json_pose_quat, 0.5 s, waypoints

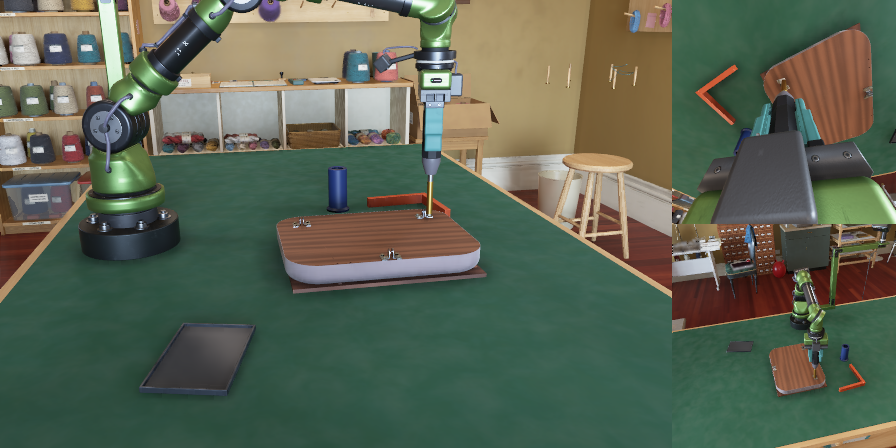R 530 -76 176, 0 0 -100, -25 -97 0, 32. Camera 200 -1078 375, 15 94 -32, 99 -16 -1
{"arm": {"position": [0.530, -0.076, 0.176], "rotation": [0.001, 0.992, -0.124, 0.002], "gripper": 0.032}}

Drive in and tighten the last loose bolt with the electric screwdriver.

{"arm": {"position": [0.530, -0.076, 0.175], "rotation": [0.000, 0.992, -0.124, 0.002], "gripper": 0.001}}
